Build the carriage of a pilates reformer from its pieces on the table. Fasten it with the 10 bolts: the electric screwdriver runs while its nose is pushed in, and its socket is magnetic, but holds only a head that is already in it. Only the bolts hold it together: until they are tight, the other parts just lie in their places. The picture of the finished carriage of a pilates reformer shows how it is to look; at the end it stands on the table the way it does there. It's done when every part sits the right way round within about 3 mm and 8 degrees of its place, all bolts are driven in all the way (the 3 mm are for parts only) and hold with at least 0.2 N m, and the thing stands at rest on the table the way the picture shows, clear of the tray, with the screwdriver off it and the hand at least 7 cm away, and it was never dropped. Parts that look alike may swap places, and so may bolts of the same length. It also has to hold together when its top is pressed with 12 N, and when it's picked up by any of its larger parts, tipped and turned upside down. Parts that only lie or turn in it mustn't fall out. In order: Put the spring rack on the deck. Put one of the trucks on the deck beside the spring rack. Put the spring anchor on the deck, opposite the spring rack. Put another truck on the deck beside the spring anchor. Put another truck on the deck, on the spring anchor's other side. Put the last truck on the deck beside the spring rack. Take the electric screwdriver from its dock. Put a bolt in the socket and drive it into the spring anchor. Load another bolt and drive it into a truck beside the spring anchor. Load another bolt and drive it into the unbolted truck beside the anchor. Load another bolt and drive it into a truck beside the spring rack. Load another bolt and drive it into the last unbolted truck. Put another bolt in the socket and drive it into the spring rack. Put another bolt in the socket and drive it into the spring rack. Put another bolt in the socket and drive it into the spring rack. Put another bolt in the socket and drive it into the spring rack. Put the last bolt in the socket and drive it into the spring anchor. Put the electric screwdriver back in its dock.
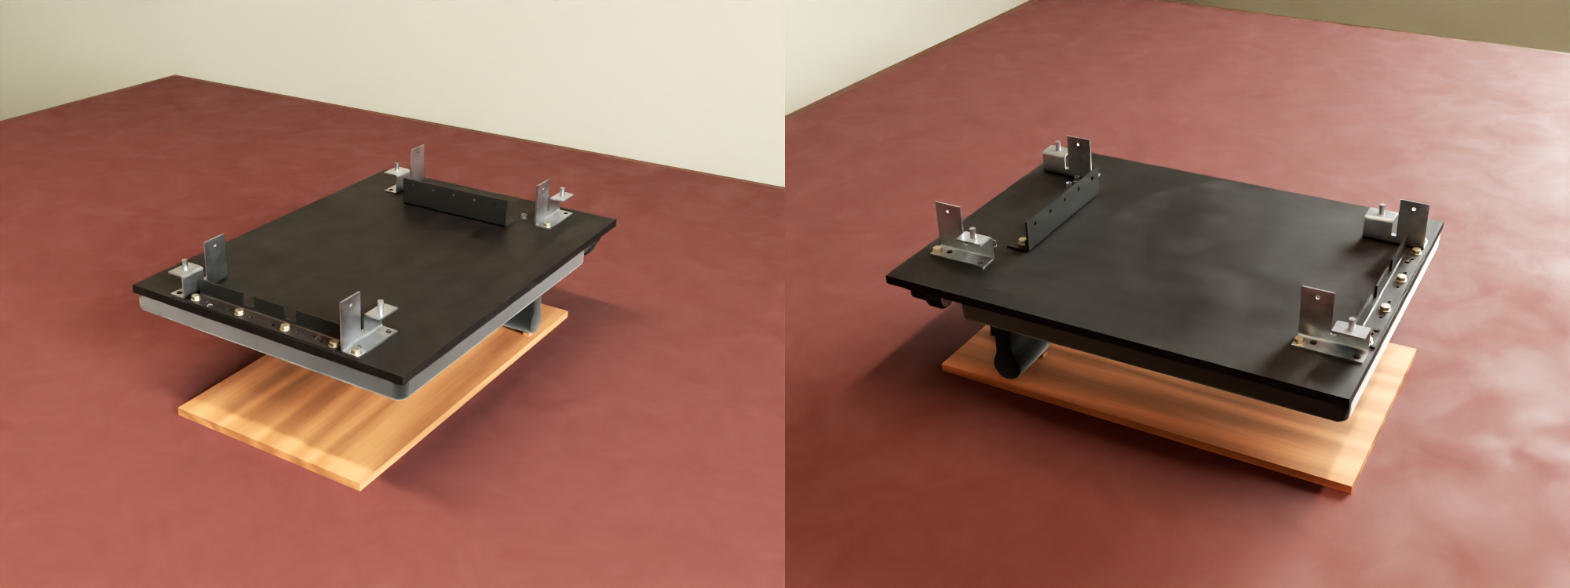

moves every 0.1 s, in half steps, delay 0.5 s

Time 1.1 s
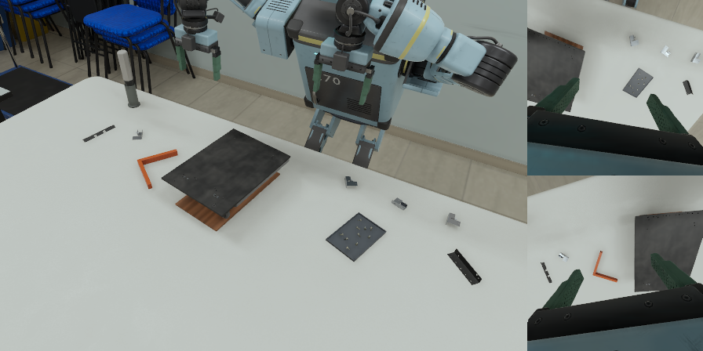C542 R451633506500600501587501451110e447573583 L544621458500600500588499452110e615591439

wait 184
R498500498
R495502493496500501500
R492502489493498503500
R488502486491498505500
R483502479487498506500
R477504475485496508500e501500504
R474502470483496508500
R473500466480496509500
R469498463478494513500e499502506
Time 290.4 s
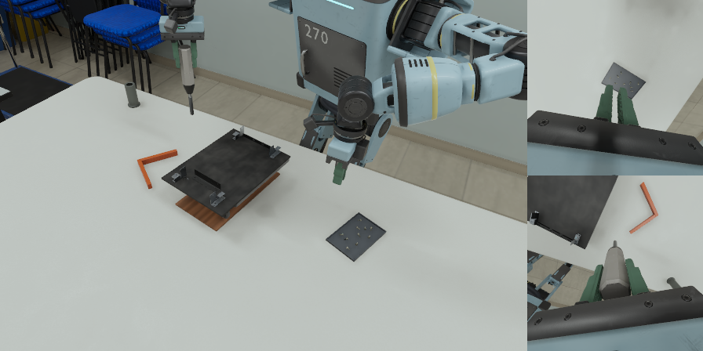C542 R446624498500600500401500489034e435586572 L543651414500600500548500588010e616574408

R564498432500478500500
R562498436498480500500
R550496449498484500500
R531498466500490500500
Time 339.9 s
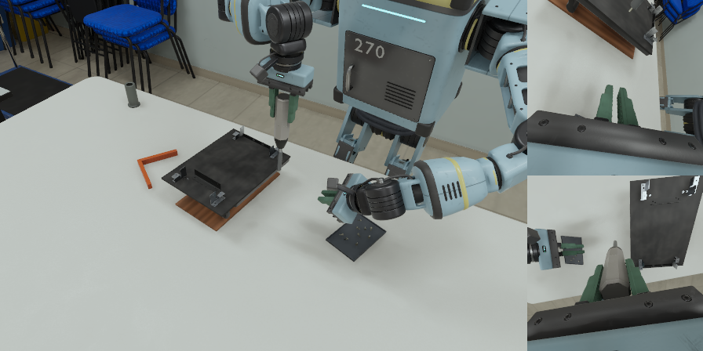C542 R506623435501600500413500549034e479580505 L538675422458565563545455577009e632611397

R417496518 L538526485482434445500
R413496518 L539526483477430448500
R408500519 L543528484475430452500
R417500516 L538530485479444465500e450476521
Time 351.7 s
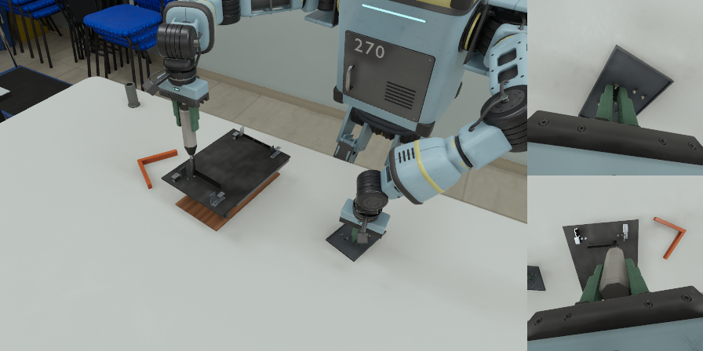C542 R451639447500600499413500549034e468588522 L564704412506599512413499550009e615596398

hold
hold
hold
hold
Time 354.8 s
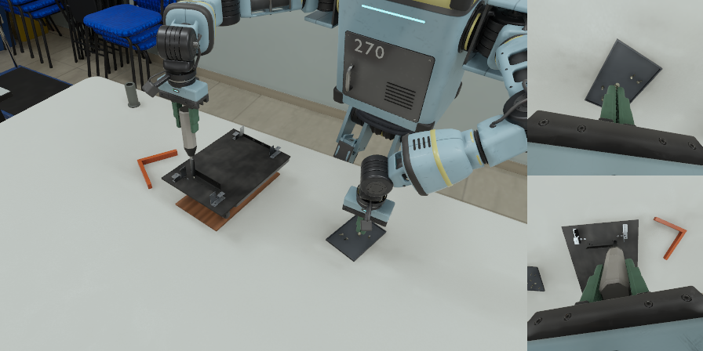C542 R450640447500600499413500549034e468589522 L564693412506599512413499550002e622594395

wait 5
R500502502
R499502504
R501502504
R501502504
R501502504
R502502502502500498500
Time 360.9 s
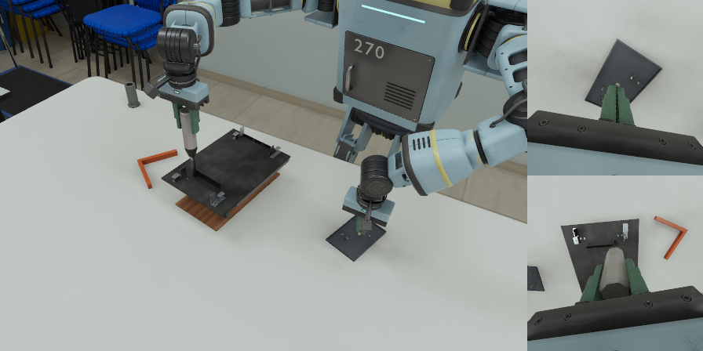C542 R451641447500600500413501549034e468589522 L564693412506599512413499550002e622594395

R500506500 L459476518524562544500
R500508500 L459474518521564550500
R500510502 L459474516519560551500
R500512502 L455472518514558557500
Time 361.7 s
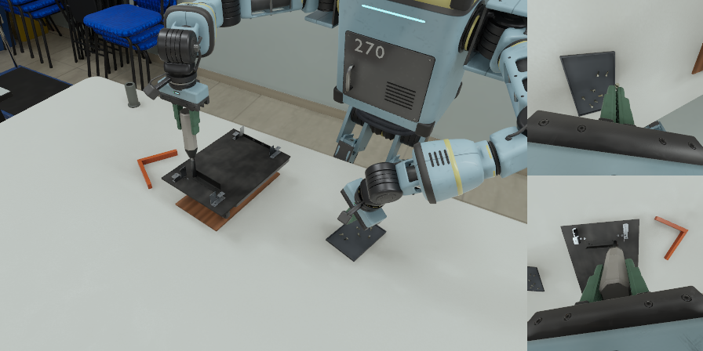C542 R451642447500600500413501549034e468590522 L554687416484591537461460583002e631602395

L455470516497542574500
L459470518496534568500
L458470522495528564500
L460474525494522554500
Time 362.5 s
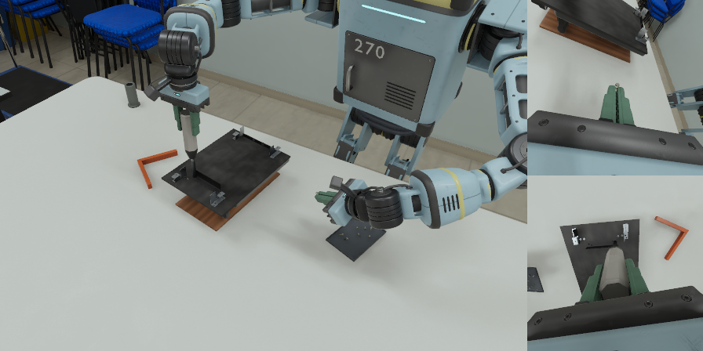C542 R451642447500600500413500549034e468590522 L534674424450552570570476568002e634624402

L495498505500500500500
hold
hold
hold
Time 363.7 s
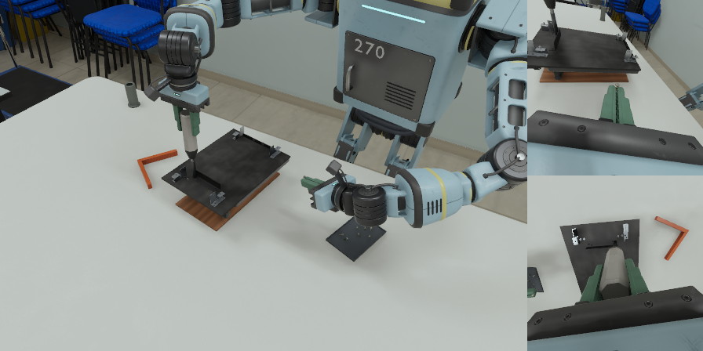C542 R451643447500600500413500549034e468590522 L526669431445538575581500559002e629630406

hold
hold
hold
hold
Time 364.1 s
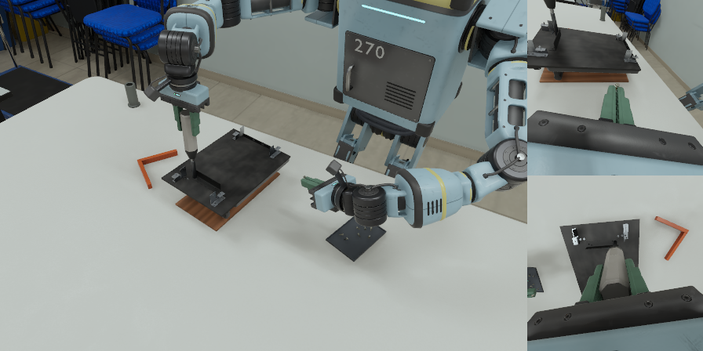C542 R451643447500600500413500549034e468590522 L526669431445538575581500559002e629630406

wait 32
R500504500
R500502500
R500500502500498500500
R500498502500496500500
R498496500500494500500
R498494500502494500500
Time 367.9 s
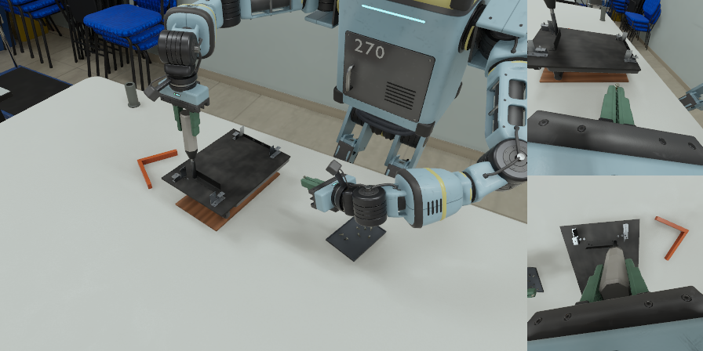C542 R451643447500600499413500549034e468590522 L526669431445538575581500559002e629630406

R500492500502494500500
hold
R500486502
R500480500
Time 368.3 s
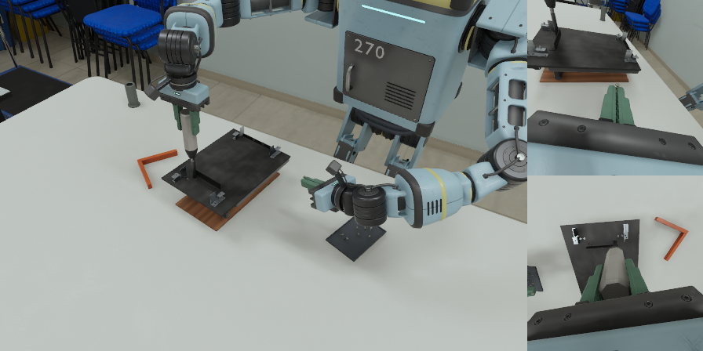C542 R451642447500600499412501547034e468590522 L526669431445538575581500559002e629630406

R500468498
R500452498500502500500
R506442499500504500500
R517438496498506500500
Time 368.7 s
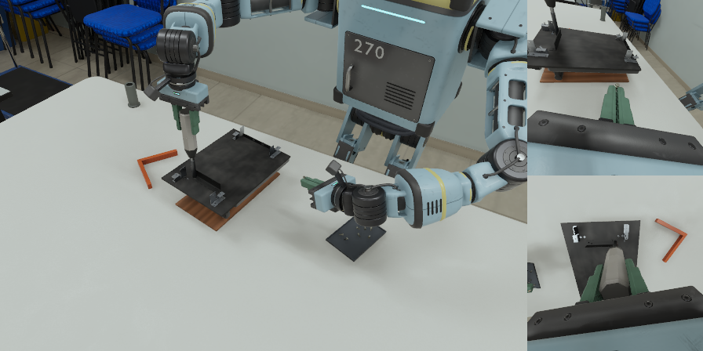C542 R451641447501600500410501544034e468590522 L526669431445538575581500559002e629630406

R531446494500506500500
R554460492500504500500e502476498
R574478488500502500500
R587490486500502500500
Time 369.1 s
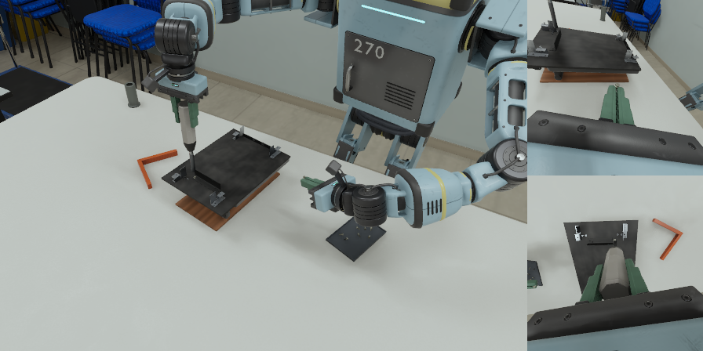C542 R450635447501600500410500544034e469586521 L526669431445538575581500559002e629630406

R593496483
R596500481
R594500481
R588498480
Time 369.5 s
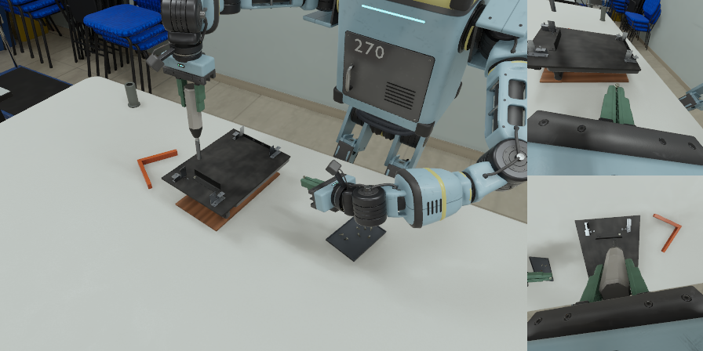C542 R458623446500600500412501548034e469581521 L526669431446538575581500559002e629630406

R581496481
R586496480
R592496477
R594496479
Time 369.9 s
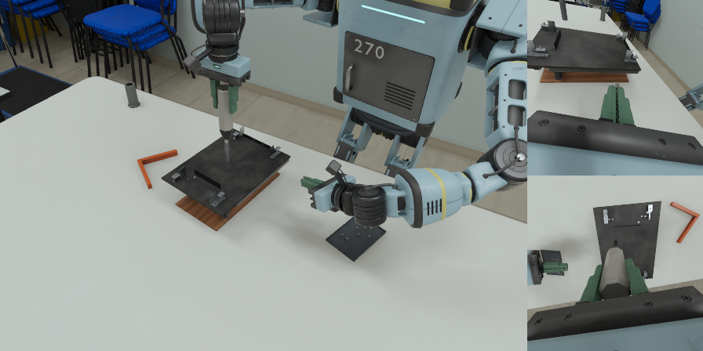C542 R478623442500600500413500549034e471580518 L526669431445538575581500559002e629630406

R592498481
R585498484
R575498484
R554498490
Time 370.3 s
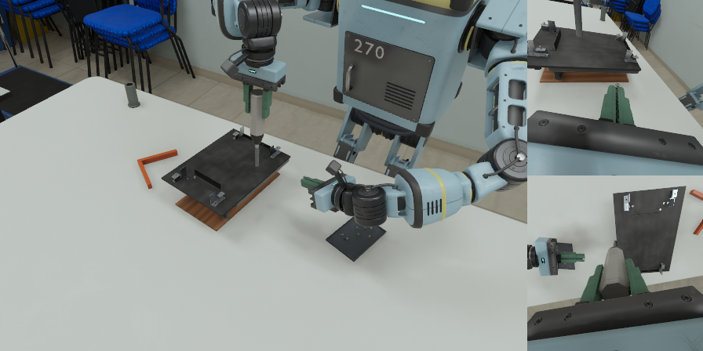C542 R496622437500600500413500549034e475580510 L526669431445538575581500559002e629630406

R533500495
R512498498
R502498500
hold
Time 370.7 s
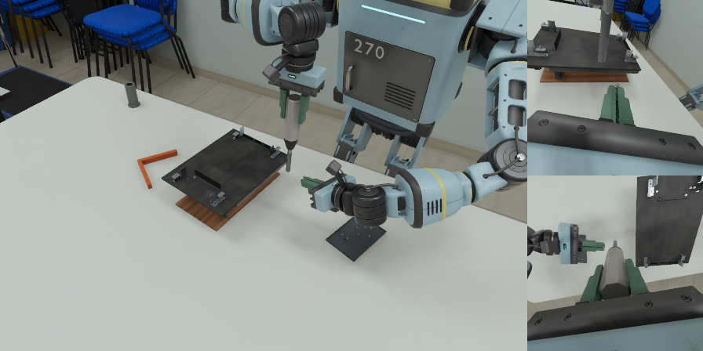C542 R517622433500600500413500549034e482580501 L526669431445538575581500559002e629630406

hold
hold
hold
hold
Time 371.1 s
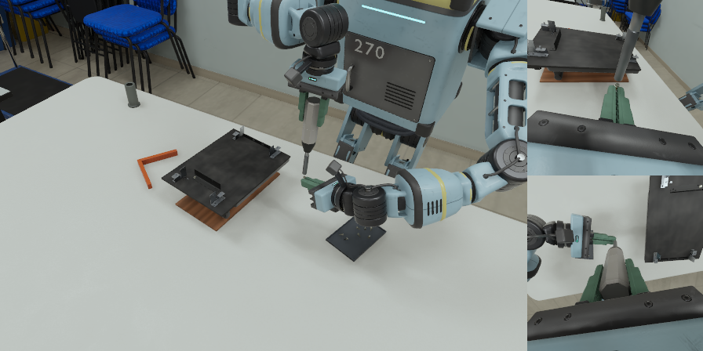C542 R525623431500600500413500549034e486580497 L526669431445538575581500559002e629630406

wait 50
L500498500
L498494500
L496492497
L498490498
L500490500
hold
L502496500
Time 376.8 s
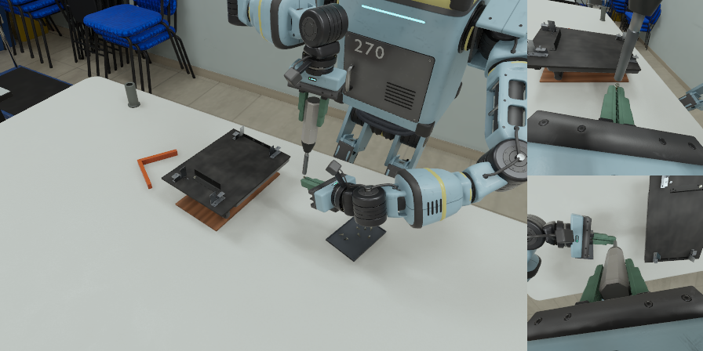C542 R525623431500600500413501549034e486580497 L526669431445538575581500559002e629630406

hold
L500498500
L500498500
hold
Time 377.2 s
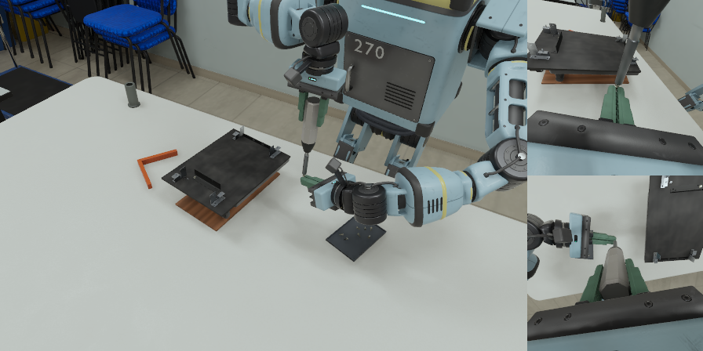C542 R525623431500600500413501549034e486580497 L525667431445538575581500559002e629629405

L500496500
hold
L500498500
hold
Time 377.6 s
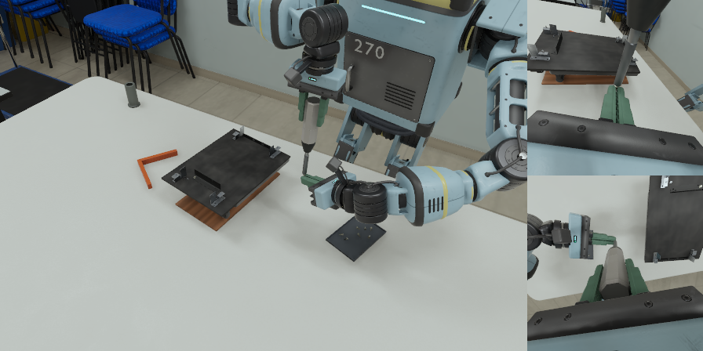C542 R525623431500600500413501549034e486580497 L525666431445538575581500559002e629629405

L500500500
L500498500
hold
hold
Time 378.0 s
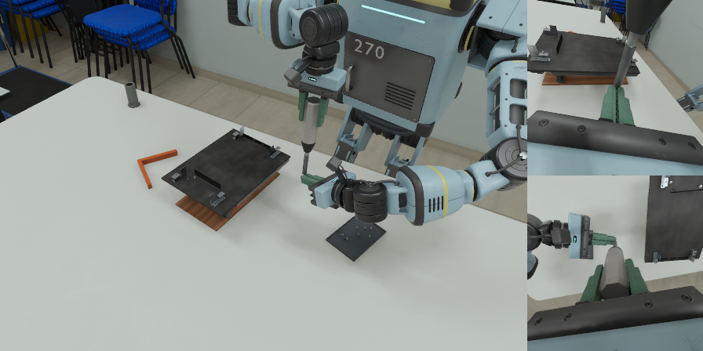C542 R525623431500600500413500549034e486580497 L525666431445538575581500559002e629629405

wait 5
R500498500500496500500
R500498500500486500500
R500498500500476500500
R502498500500464500500
R502498500500450500500 L502498500
R502498500500436500500
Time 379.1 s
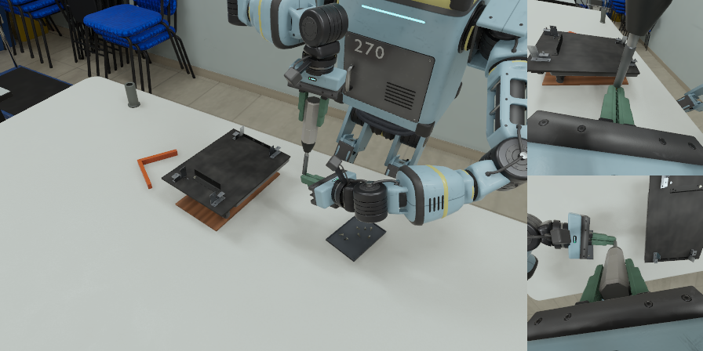C542 R525622431500600500413501549034e486580497 L525665431445538575581500559002e629629405

R502498500500426500500
R502498500500422500500
R502498500500426500500
R500498500500438500500
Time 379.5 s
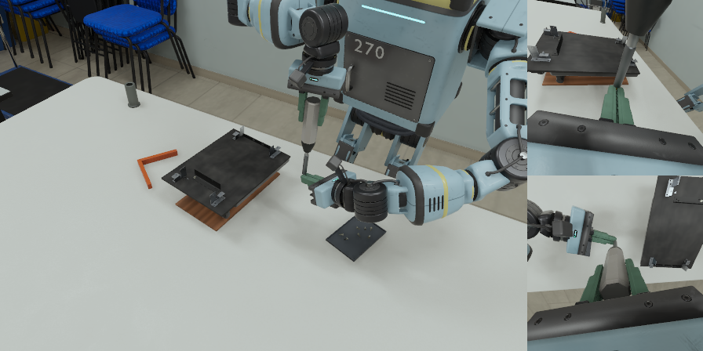C542 R525623431500600500405500532034e486580497 L525665431445538575581500559001e629629405

R500498502500452500500
R500498502500464500500
R500500500500478500500
R500498500500490500500
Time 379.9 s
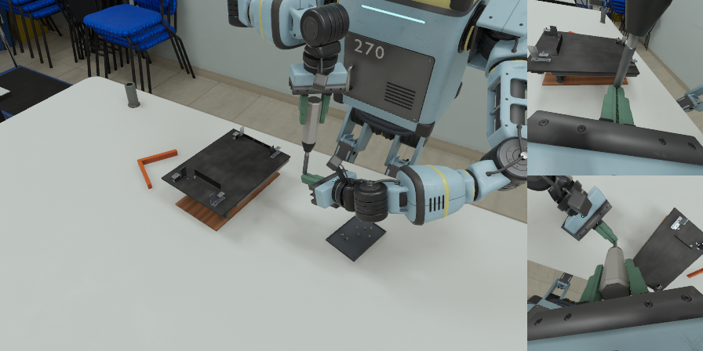C542 R525622431500600500402500479034e486580497 L525665431445538575581500559001e630629405

R502498500
hold
hold
R500498500
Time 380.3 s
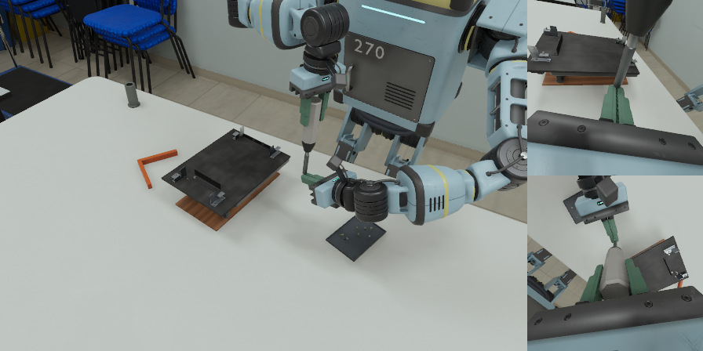C542 R525622431500600500417500444034e486581497 L525665431445538575581500559001e630629404

hold
L500502500500500500514
L500502500500500500509
hold
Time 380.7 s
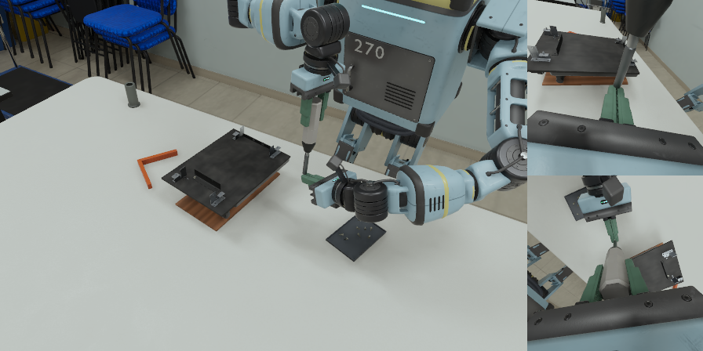C542 R525623431500600500420500440034e486581496 L525665431446538575581500559001e630629405

L500500502
hold
hold
hold
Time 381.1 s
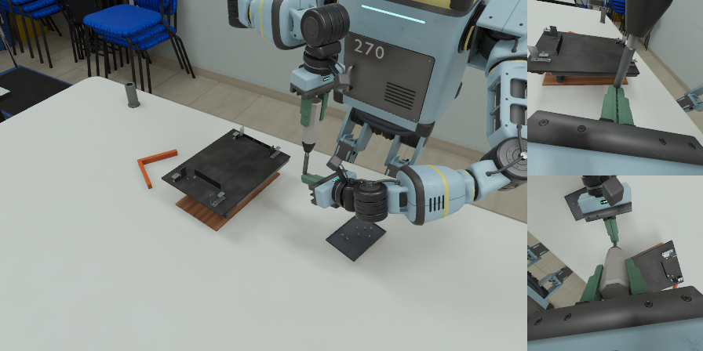C542 R525623431500600500420500440034e486581497 L525665431446538575581500559002e630629405

hold
R500496500500504500500 L500502500e498492498
R500496502500514500500 L502506498
R500498502500526500500 L505508493
R500500500500548500500 L510512489
R500498498500570500500 L510510483
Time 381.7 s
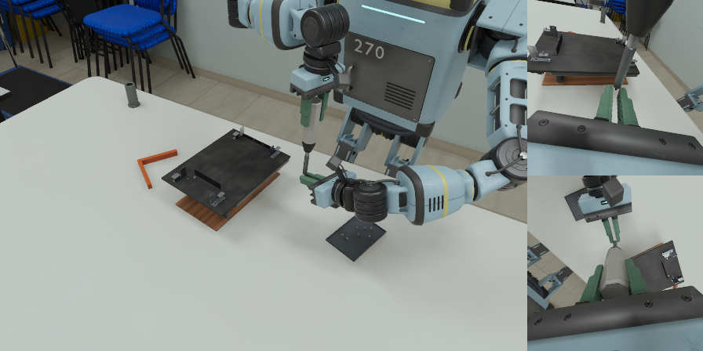C542 R525623431500600500420500440034e486581497 L525665431446538575581500559009e629629405

R500496498500588500500 L515506478
R500498500500594500500 L517500478
R500498500500582500500 L512498484
R500498502500566500500 L510498489
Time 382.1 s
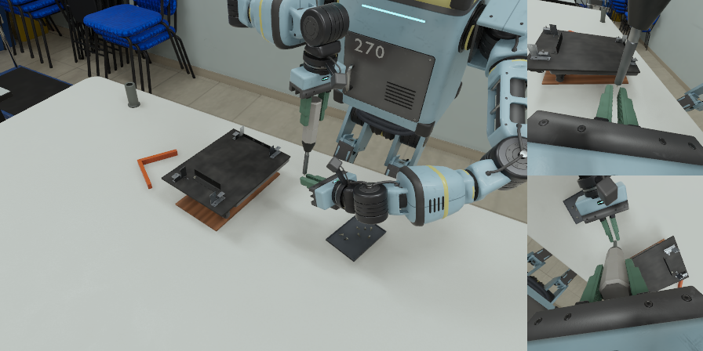C542 R525623432500600500414500449034e486581497 L526667430446538575581500559009e629628405

R500498502500550500500
R500498500500534500500
R500498500500516500500
R500498500500506500500
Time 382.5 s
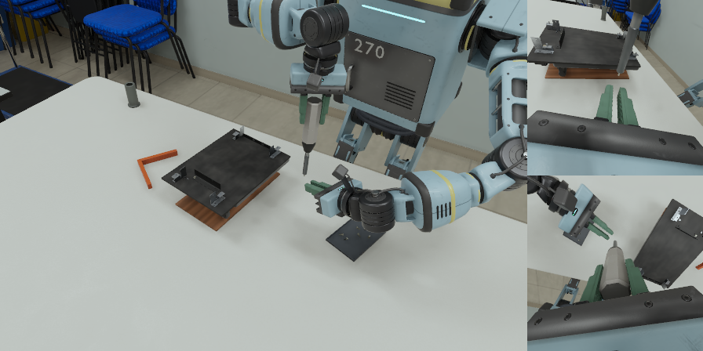C542 R525623431500600500400500508034e486580497 L529668426445538575581500559009e631628404

hold
hold
hold
hold
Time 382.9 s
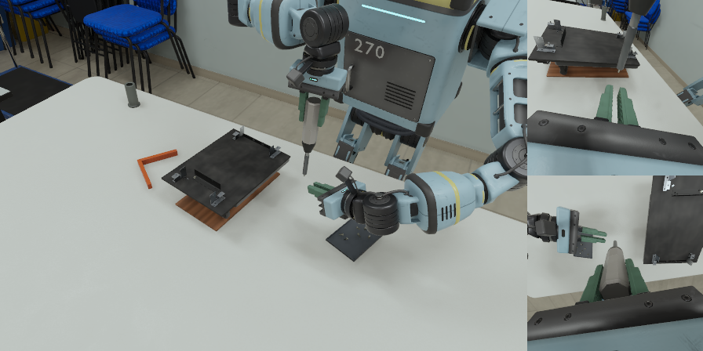C542 R525623431500600499411500546034e486580497 L530668425446538575581500559009e632628404

hold
hold
hold
hold
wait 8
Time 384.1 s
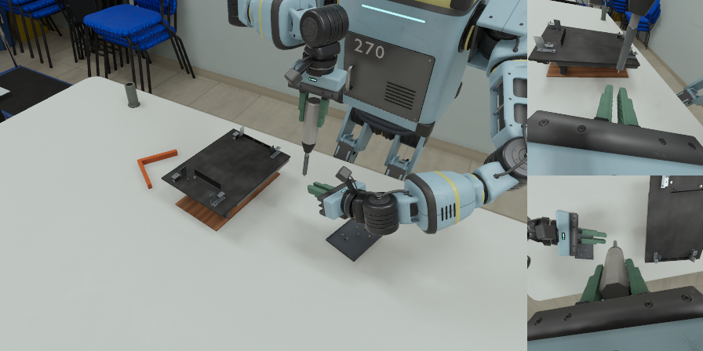C542 R525623431500600500413500549034e486580497 L530668425446538575581500559009e632628404

hold
hold
hold
hold
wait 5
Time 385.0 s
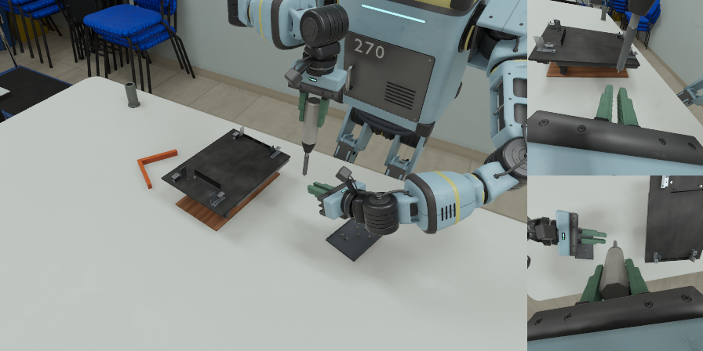C542 R525623431500600500413500549034e486580497 L530668425446538575581500559009e632628404

hold
hold
hold
hold
hold
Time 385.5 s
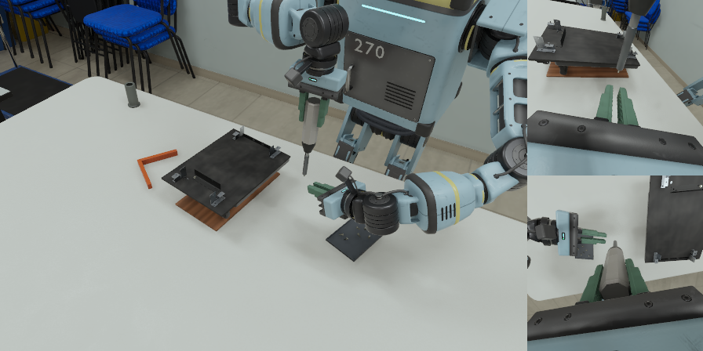C542 R525623431500600500413500549034e486580497 L530668425446538575581500559009e632628404

hold
hold
hold
hold
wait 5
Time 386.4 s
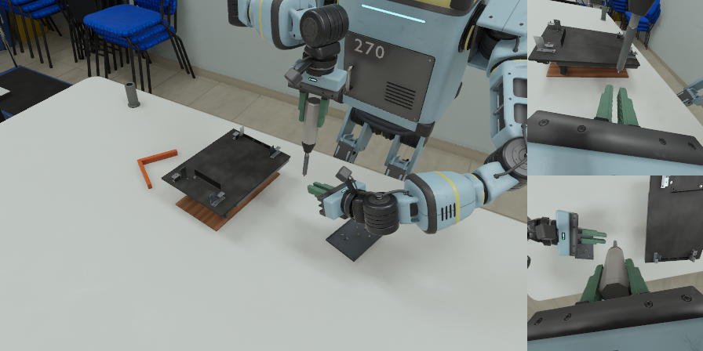C542 R525623431500600499413500549034e486580497 L530668425446538575581500559009e632628404

hold
hold
hold
hold
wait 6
